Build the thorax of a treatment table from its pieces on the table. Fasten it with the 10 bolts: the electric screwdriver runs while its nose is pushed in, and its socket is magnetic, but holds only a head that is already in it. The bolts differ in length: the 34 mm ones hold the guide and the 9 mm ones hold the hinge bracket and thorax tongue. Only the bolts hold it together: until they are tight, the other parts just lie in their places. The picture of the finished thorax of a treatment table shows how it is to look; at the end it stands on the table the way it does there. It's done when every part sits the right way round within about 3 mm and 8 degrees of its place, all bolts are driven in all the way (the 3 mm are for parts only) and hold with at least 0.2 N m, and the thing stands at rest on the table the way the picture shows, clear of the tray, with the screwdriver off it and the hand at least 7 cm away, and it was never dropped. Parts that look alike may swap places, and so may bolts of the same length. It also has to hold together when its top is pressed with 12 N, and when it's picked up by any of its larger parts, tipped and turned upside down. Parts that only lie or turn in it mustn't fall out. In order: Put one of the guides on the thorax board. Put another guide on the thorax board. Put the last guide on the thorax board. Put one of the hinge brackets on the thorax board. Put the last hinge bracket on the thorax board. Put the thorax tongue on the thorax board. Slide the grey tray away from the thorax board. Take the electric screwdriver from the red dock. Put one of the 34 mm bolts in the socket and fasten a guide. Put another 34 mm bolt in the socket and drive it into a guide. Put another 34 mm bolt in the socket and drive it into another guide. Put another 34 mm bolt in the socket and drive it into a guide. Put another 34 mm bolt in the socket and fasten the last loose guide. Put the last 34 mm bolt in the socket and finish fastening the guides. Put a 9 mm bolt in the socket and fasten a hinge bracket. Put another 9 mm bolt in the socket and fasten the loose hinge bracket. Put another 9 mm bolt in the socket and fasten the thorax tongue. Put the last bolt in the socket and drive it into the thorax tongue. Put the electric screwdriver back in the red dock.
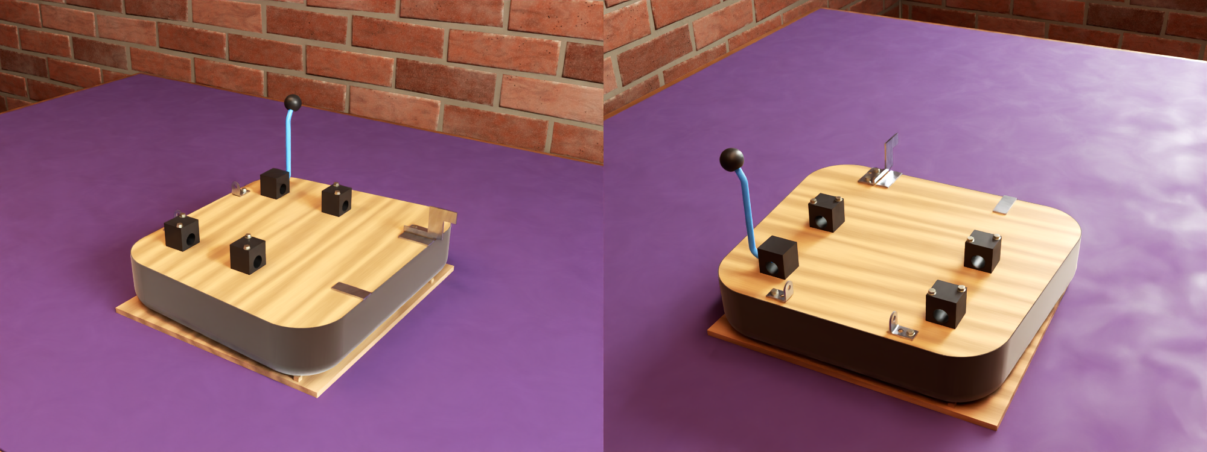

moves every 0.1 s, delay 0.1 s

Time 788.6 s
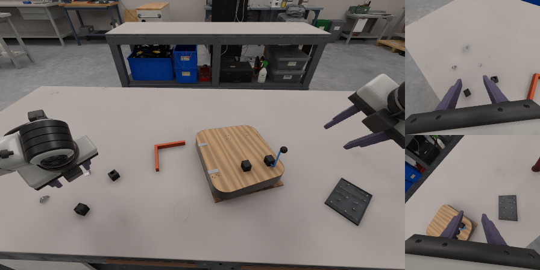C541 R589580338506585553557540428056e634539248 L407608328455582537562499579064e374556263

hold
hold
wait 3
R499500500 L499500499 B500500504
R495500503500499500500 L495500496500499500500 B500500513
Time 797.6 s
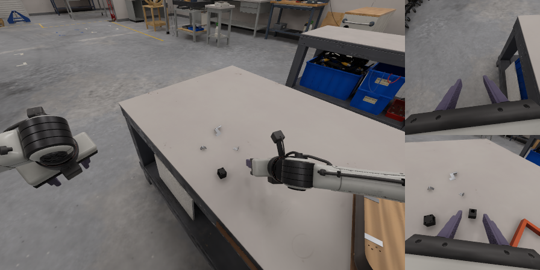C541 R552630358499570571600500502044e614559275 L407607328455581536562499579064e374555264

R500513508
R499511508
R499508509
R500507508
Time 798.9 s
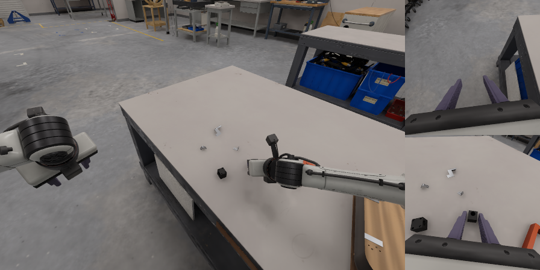C541 R552637364498570571600500503035e611562277 L407607328455581536562499579064e374555264

hold
hold
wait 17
R500498500
R500495500
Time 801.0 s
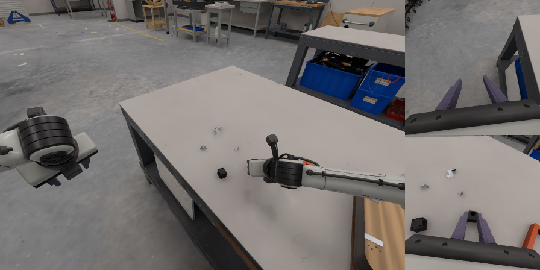C541 R552637363498570571600500503026e611562277 L407607328455581536562499579064e374555264

R501487500500500501500e503490500
R502479499500501502500
R508472495499504505500
R516468491497506510500
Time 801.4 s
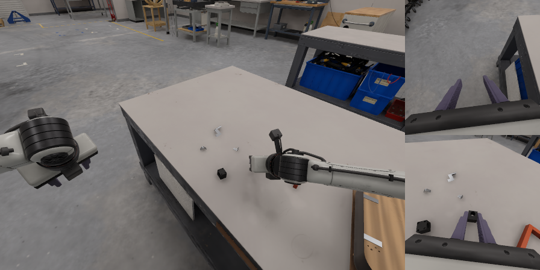C541 R553629362497571571600504500026e615558275 L407608328455581536562499579064e375556264

R523468487496508514500
R527470484496511517500
R531478481495513519500
R534488478494515522500
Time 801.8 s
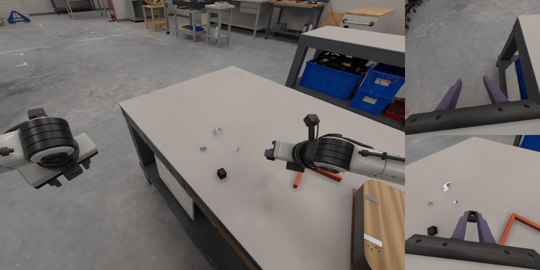C541 R565617355490574567595528483026e627551261 L407608328455581536562499579064e375556264

R537496477493516524500
R539499479492517524500
R540500478490518524500
R541499477489518524500
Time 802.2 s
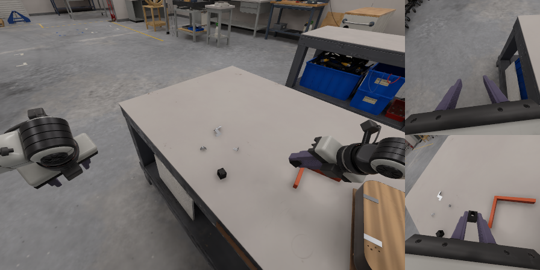C541 R582615345479576562570555455026e636547242 L407608328455581536562499579064e374556264

R541499477489517523500
R541499479489517523500
R541498479488518523500
R540497478487518522500
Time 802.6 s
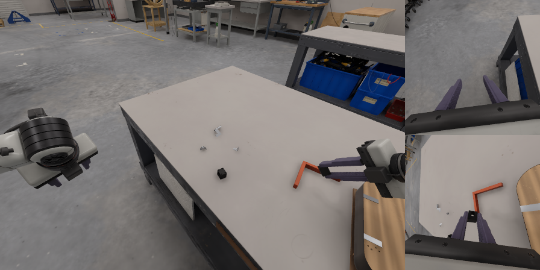C541 R601614335468577556532564430026e638543227 L407608328455581536562499579064e374556264

R539498476486518522500
R538499476485518522500
R538500477485518522500
R538500477484517521500
